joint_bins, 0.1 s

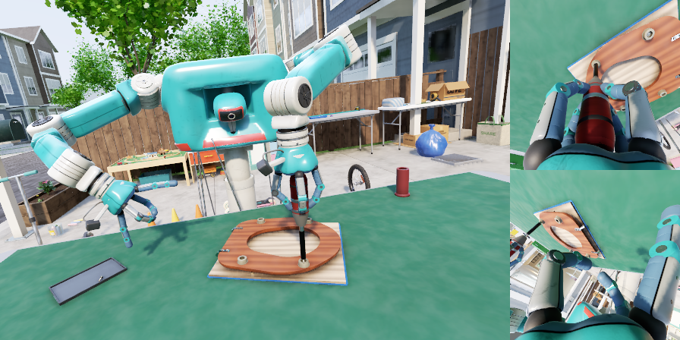R joints 39 64 -54 99 -66 58 16, 410 -227 131, -7 70 -71, -99 -10 0, 16, tips 0 -15 111, 96 0 108, 0 15 111, -96 0 108. L joints 92 24 -101 58 -71 71 -49, 553 104 166, -3 4 -100, -12 -99 -3, 24, tips 0 19 121, 18 0 122, 0 -18 122, -19 0 122. Torso joints 493. Base. Camera 1055 -23 382, -96 8 -25, 12 99 -12

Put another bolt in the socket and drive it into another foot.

128 128 128 128 128 128 128 33 128 128 128 128 128 128 128 128 128 128 128 128 128 128 128 128 128 128 128 19 128 128 128 128 128 128 128 128 128 128 128 128 128 128 128 128
